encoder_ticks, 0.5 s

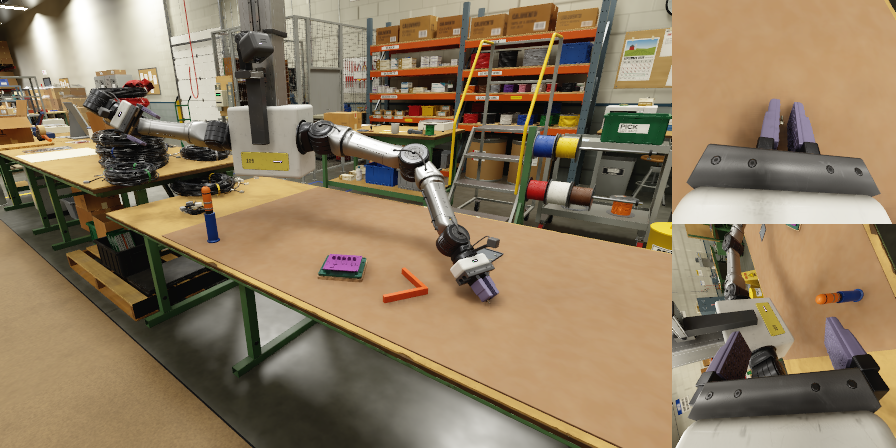R joints 123 78 -102 114 -21 78 6, 365 -280 425, -20 84 -50, 44 -38 -82, 92. L joints 57 76 -93 56 27 -17 -92, 483 829 25, 59 57 -58, 70 -72 0, 14. Torso joints 265. Base. Camera 1393 707 537, -89 -29 -35, -30 96 -2
3447,2933,886,3350,1804,2932,2118,92,2695,2915,995,2687,2359,1854,1005,14,265,0,0,2048

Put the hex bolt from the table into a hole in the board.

3447,2934,886,3351,1804,2932,2119,92,2684,2910,1000,2682,2345,1856,1021,0,265,0,0,2048
